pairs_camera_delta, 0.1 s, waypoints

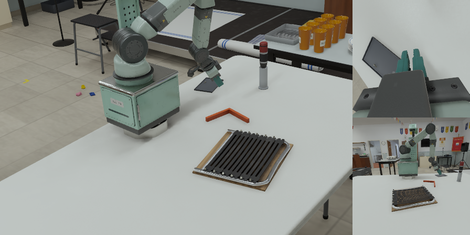R 200 -164 2259, 46 54 70, 32 63 -70, 11. Camera 1006, -8 -88 -47

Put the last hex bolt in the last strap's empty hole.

position x=-42 y=-39 z=+104 rotation rx=-6.5 ry=-11.2 rz=-20.3
